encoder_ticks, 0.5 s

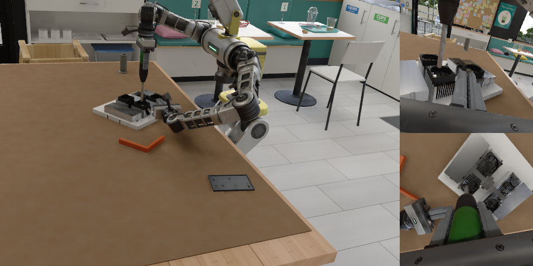R joints 110 6 -88 77 -73 98 -108, 437 29 253, 2 0 -100, 0 -100 0, 37. L joints 62 63 -94 103 3 50 -124, 381 99 109, 0 -100 0, -100 0 0, 2. Torso joints 319. Base. Camera 946 1704 818, -39 -81 -44, -92 38 11
3298,2120,1044,2926,1223,3163,825,37,2751,2759,975,3217,2077,2616,639,2,319,0,0,2048

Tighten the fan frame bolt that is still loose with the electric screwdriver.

3297,2218,1052,3027,1226,3169,831,0,2750,2759,975,3217,2077,2617,638,5,320,0,0,2048
